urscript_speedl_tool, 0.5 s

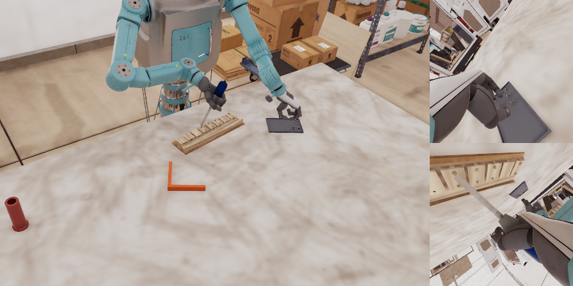R 73 900 1305, 26 2 -97, 88 40 24, 0, tips 37 63 103, 20 34 73, 6 33 72. L 367 1017 1397, 0 100 0, -100 0 4, 0, tips 18 -36 106, 18 -58 108, 6 -44 74. Base. Camera 1060, 4 64 77, 100 -6 0

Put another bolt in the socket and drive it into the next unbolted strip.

speedl(in_tool([0.010, -0.083, 0.001, -0.01, 0.00, 0.60]), a=5) # right
rq_move(255) # right
set_thumb([0.000, 0.000, 0.000]) # right
set_index([0.000, 0.000, 0.000]) # right
set_middle([0.000, 0.000, 0.000]) # right
speedl(in_tool([0.000, 0.000, 0.000, 0.00, 0.00, 0.00]), a=5) # left
rq_move(255) # left
set_thumb([0.000, 0.000, 0.000]) # left
set_index([0.000, 0.000, 0.000]) # left
set_middle([0.000, 0.000, 0.000]) # left
set_base([0.000, 0.000, 0.000])
